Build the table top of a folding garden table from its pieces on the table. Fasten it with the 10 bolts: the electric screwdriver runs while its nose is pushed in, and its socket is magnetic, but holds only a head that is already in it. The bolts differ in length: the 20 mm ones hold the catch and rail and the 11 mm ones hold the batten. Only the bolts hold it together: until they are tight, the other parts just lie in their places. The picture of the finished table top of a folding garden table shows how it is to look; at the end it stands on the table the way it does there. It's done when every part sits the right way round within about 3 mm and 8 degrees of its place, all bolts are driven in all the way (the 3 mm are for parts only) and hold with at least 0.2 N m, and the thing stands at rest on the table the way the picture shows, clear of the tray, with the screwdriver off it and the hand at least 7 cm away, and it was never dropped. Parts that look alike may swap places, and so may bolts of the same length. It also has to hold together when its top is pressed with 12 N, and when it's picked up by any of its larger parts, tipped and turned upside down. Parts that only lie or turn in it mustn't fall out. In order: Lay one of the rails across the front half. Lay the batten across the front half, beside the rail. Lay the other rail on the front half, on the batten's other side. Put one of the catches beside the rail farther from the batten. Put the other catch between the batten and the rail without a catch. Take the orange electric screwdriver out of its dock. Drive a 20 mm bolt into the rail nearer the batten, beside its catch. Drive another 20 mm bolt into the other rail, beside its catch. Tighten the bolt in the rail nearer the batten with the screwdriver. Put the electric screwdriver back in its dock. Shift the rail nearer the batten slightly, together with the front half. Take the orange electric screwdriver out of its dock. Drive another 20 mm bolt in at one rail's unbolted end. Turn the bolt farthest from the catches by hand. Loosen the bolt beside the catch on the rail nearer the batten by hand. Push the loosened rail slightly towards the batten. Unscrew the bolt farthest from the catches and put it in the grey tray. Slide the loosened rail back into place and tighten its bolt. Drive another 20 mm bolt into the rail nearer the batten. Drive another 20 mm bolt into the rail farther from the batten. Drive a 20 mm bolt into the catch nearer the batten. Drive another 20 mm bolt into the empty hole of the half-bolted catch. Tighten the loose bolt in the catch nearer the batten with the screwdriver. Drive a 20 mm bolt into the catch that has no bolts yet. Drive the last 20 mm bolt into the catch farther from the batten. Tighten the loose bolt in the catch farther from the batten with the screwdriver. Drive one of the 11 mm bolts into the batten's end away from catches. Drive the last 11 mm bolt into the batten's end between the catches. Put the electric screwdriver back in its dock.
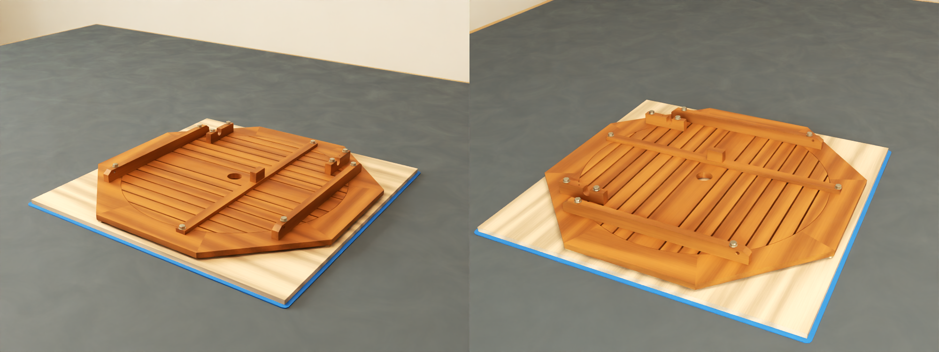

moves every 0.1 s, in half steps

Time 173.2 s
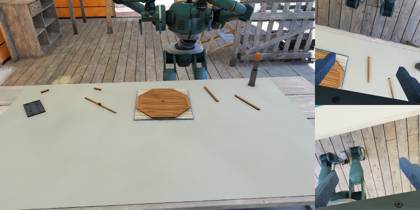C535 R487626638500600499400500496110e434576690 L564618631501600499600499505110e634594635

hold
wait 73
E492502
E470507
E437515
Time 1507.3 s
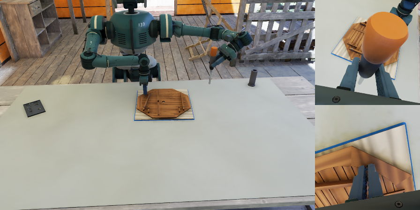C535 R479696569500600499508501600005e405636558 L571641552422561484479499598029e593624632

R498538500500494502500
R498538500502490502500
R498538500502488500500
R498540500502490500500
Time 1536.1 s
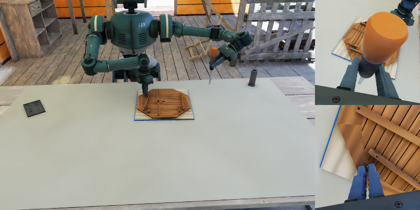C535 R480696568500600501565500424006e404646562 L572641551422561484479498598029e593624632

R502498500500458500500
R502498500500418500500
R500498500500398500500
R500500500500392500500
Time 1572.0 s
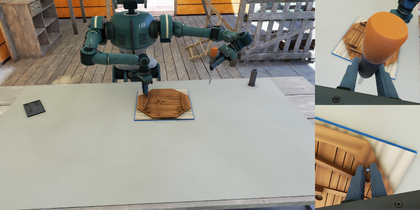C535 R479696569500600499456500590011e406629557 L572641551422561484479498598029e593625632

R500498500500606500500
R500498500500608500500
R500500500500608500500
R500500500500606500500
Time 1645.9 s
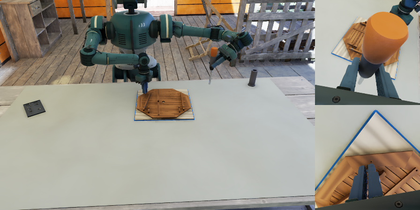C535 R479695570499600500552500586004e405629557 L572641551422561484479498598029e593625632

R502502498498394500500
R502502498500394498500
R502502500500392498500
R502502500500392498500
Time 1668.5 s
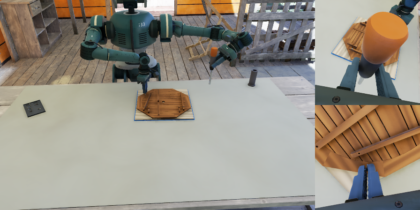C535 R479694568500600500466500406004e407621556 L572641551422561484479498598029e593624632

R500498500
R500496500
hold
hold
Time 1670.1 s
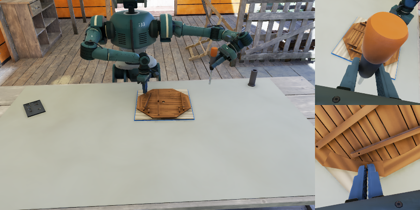C535 R479694568500600500466500406004e407621556 L572641551422561484479498598029e593624632

hold
hold
hold
hold
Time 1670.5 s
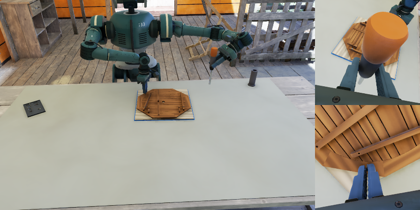C535 R479694568500600500466500406004e407621556 L572641551422561484479498598029e593624632

hold
hold
R500500500500500500515
R500500500500500500507
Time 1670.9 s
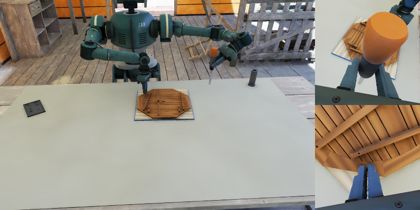C535 R479694568500600500466500406004e407621556 L572641551422561484479498598029e593624632

hold
hold
R500500500500506500500
R500500500500544500500
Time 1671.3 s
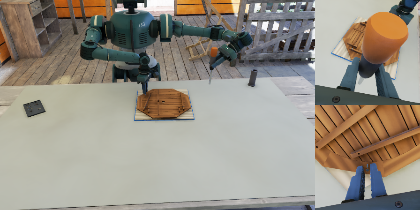C535 R479694568500600500464500407011e407621556 L572641551422561484479498598029e593624632

R500500500500586500500
R500500500500604500500
R500500500500606500500
R500500500500606500500
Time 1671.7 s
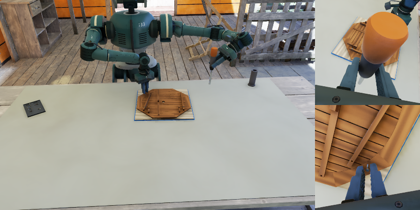C535 R479694568500600500412500452011e407623557 L572641551422561484479498598029e593624632

R500500500498606500500
R500500500498606500500
R500498502500608500500
R498498500500608500500
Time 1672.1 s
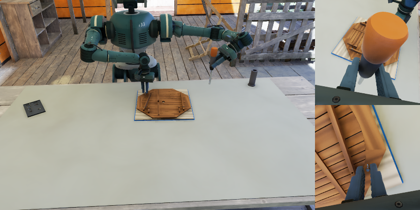C535 R478694569500600499405500530011e406625557 L572641551422561484479498598029e593624632

R498500500500606500500
R500502500500606500500
R500502500500606500500
R500500500500608500500
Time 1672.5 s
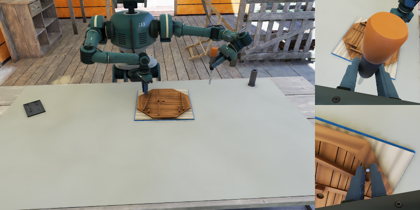C535 R478694569499600499456500590011e406627557 L572641551422561484479498598029e593624632

R500500502500608500500
R500500500498606500500
R500500500498606500500
R500500500500606500500
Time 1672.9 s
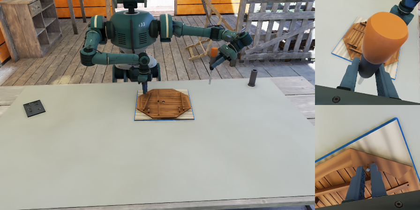C535 R479694569499600499534501594011e405630557 L572641551422561484479498598029e593624632

R500500500500606500500
R500500500500608500500
R500500500500608500500
R500500500500606500500
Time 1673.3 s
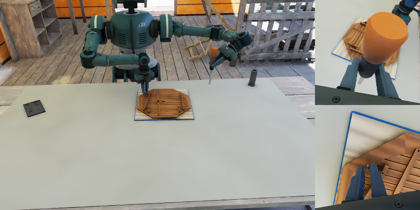C535 R480694569499600500592501540011e405634558 L572641551422561484479498598029e593624632

R500500502500606500500
R498500502500608500500
R500500500500608500500
R500500498500606500500
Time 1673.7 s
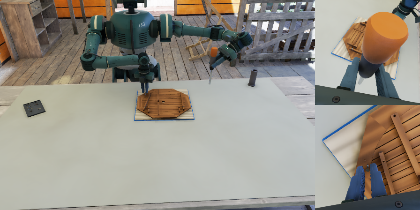C535 R480694569500600501592500462011e404638559 L572641551422561484479498598029e593624632

R500500500500598500500
R498500500500562502500
R500500502500522500488
R500500500500504500500
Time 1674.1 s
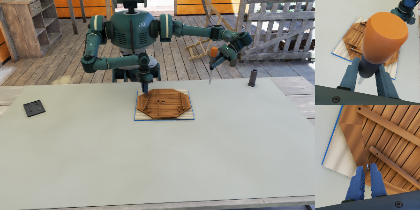C535 R480694568500600501564500424009e404641560 L572641551422561484479498598029e593624632

R500500500
hold
R498500500500492500500
R500500500500454500500
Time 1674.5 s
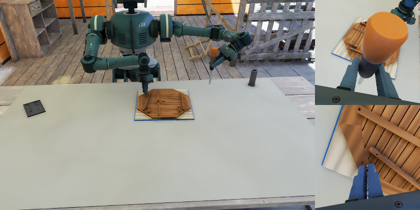C535 R480694568500600501566500425004e404641560 L572641551422561484479498598029e593624632

R500500500500414500500
R500500500500398500500
R498500500500394500500
R498500500498392500500
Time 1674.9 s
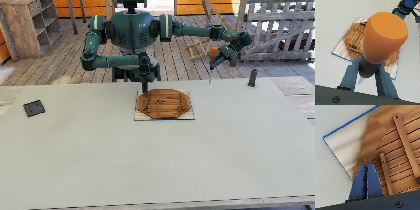C535 R480694569500600501599500486004e405637559 L572641551422561484479498598029e593624632

R498498500498392500500
R500498500500394500500
R500498500500394500500
R500498500500394500500
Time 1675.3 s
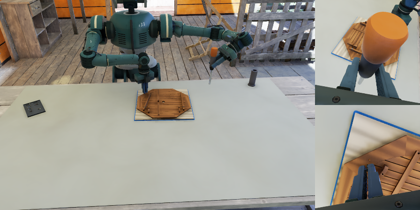C535 R479694569499600500579500562004e405633558 L572641551422561484479498598029e593624632

R500498500500394500500
R500500500500392500500
R500500500498392500500
R502500500500394500500
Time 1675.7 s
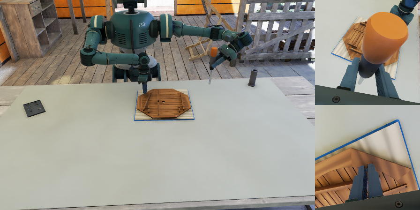C535 R479694569499600499510501600004e405629557 L572641551422561484479498598029e593624632

R502500500500394500500
R502500500500392498500
R502500500500392498500
R502500500500394500500
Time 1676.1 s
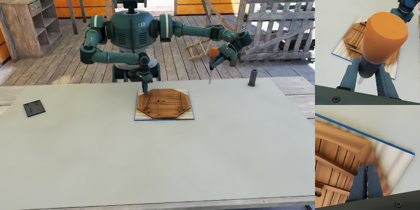C535 R478694569500600499435501576004e406627557 L572641551422561484479498598029e593624632

R502500502500394500500
R500500502502394498500
R500500500502392498500
R500500502500392500500
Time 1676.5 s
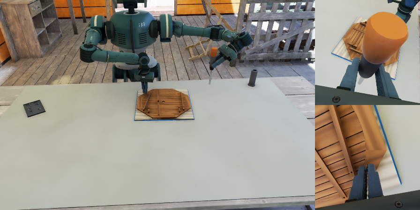C535 R478694568501600500400501506004e406624557 L572641551422561484479498598029e593624632

R500500502500394500500
R500500502500394500500
R500500502500392500500
R500500500500392500500
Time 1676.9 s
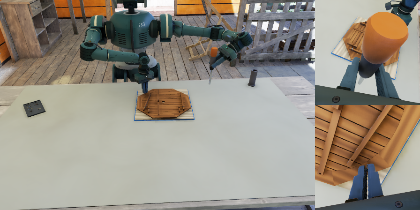C535 R479694568501600499427500432004e407622556 L572641551422561484479498598029e593624632

R500498500502400500500
R500498500500438500500
hold
hold
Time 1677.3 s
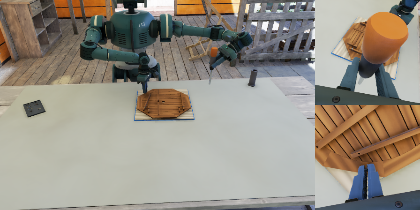C535 R479694568501600500466500406004e407621556 L572641551422561484479498598029e593624632

hold
hold
hold
hold
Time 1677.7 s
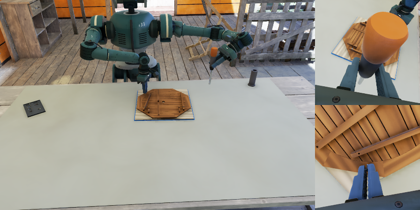C535 R479694568501600500466500406004e407621556 L572641551422561484479498598029e593624632

hold
hold
R500496500
R500494500
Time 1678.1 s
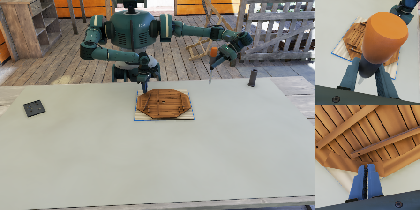C535 R479694568501600500466500406004e407621556 L572641551422561484479498598029e593624632

hold
hold
hold
hold
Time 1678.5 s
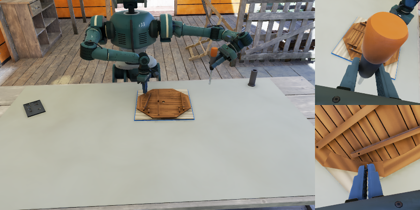C535 R479694568501600500466500406004e407621556 L572641551422561484479498598029e593624632

hold
hold
hold
hold
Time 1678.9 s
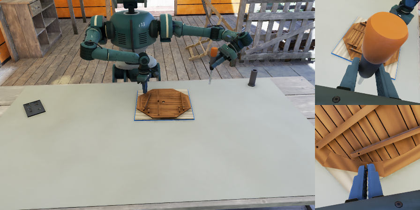C535 R479694568501600500466500406004e407621556 L572641551422561484479498598029e593624632

hold
hold
R500498500
R500500500
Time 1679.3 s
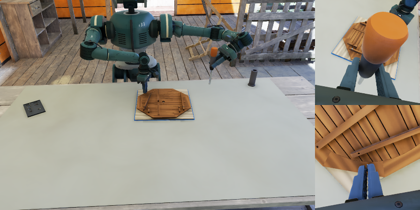C535 R479694568501600500466500406004e407621556 L572641551422561484479498598029e593624632

R500502500
hold
hold
hold
